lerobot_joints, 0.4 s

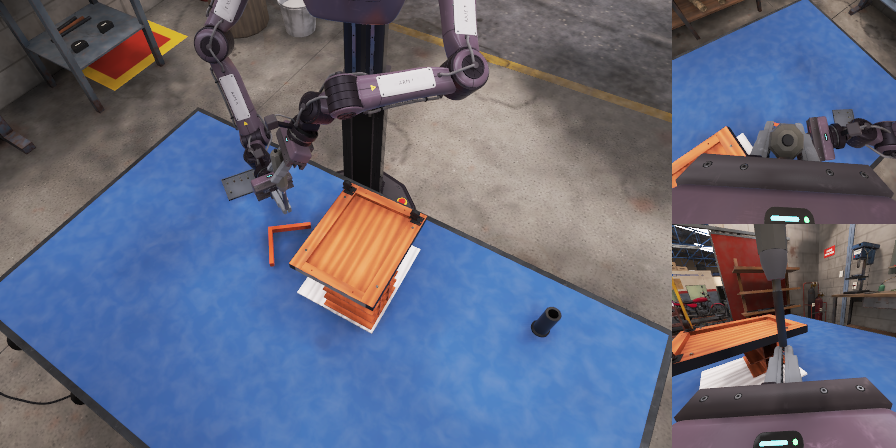R joints 31 31 -103 57 57 19 -110, 524 -98 177, 76 65 -3, 65 -76 0, 2. L joints 56 18 -66 87 -58 -29 73, 537 -101 340, 30 -51 -81, -87 -50 -1, 29. Torso joints 938. Base. Camera 1208 247 1186, -54 -16 -83, -23 97 -4
{"right_j1.pos": 30.8, "right_j2.pos": 31.0, "right_j3.pos": -102.6, "right_j4.pos": 56.8, "right_j5.pos": 56.6, "right_j6.pos": 18.9, "right_j7.pos": -110.4, "right_grip.pos": 2, "left_j1.pos": 56.3, "left_j2.pos": 17.9, "left_j3.pos": -66.1, "left_j4.pos": 86.9, "left_j5.pos": -57.9, "left_j6.pos": -29.0, "left_j7.pos": 72.5, "left_grip.pos": 26, "t1.pos": 938.4, "forward.pos": 0.0, "left.pos": 0.0, "turn_left.pos": 0.0}

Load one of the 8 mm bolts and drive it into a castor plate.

{"right_j1.pos": 30.7, "right_j2.pos": 31.0, "right_j3.pos": -102.5, "right_j4.pos": 56.7, "right_j5.pos": 56.9, "right_j6.pos": 19.0, "right_j7.pos": -110.4, "right_grip.pos": 4, "left_j1.pos": 56.3, "left_j2.pos": 17.8, "left_j3.pos": -65.9, "left_j4.pos": 86.9, "left_j5.pos": -58.1, "left_j6.pos": -28.9, "left_j7.pos": 72.8, "left_grip.pos": 0, "t1.pos": 938.5, "forward.pos": 0.0, "left.pos": -0.1, "turn_left.pos": 0.0}
